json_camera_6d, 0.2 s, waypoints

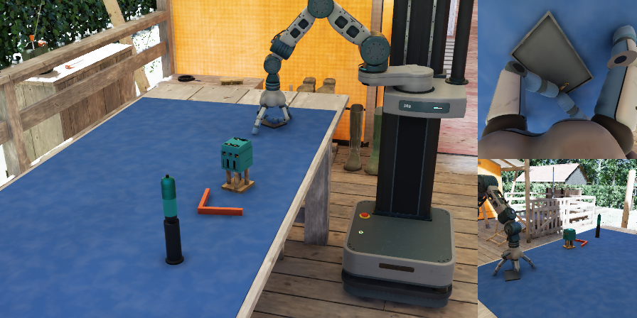R 139 -134 2364, 3 92 40, 75 25 -62, 3, tips 0 -11 127, 116 0 144, 0 12 127, -116 0 144. Base. Camera 823, -3 -92 -40
{"arm": {"position": [0.139, -0.134, 2.364], "rotation": [0.662, -0.316, 0.679, 0.749, 0.247, -0.615], "gripper": 0.003, "thumb": [0.000, -0.011, 0.127], "index": [0.116, 0.000, 0.144], "middle": [0.000, 0.012, 0.127], "ring": [-0.116, 0.000, 0.144]}, "base": [0.000, 0.000, 0.000]}

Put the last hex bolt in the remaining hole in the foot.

{"arm": {"position": [0.140, -0.143, 2.360], "rotation": [0.662, -0.317, 0.679, 0.749, 0.246, -0.615], "gripper": 0.000, "thumb": [0.000, -0.008, 0.125], "index": [0.109, 0.000, 0.149], "middle": [0.000, 0.008, 0.124], "ring": [-0.109, 0.000, 0.149]}, "base": [0.000, 0.000, 0.000]}
